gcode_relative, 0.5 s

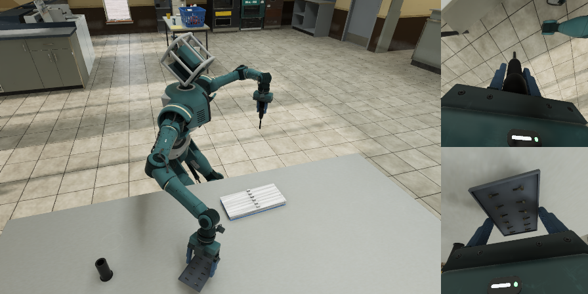R 338 -737 63, -9 -33 -94, 96 -27 0, 96. L 430 219 263, 0 1 -100, -98 19 0, 35. Base. Camera 553 -1254 999, -21 80 -57, 97 25 0

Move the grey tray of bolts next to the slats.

T1 G91 G1 X25.4 Y64.8 Z9.6 A0.2 B0.1 C13.4 S84.0
T2 G91 G1 X35.1 Y-99.5 Z1.2 A-0.1 B-0.1 C35.2 S0.0
